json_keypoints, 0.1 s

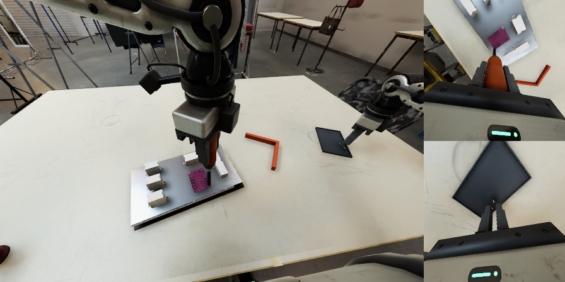R 411 -574 38, 0 0 -100, 51 -86 0, 10. L 304 -33 196, 1 0 -100, 82 -57 0, 34. Base. Head -8 46. Camera 120 -12 416, 69 -10 -72, -15 -99 0
{"right": {"points": [410.2, -574.6, 157.9, 402.8, -561.6, 37.9, 418.3, -587.4, 37.9]}, "left": {"points": [303.2, -33.1, 315.7, 326.3, -48.3, 195.8, 281.5, -17.4, 195.6]}, "base": [0.0, 0.0, 0.000], "head": [-0.146, 0.804]}

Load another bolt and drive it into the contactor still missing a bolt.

{"right": {"points": [409.8, -574.5, 158.6, 402.4, -561.5, 38.6, 417.9, -587.4, 38.6]}, "left": {"points": [303.2, -32.3, 312.7, 312.3, -37.5, 192.7, 295.8, -26.2, 192.7]}}
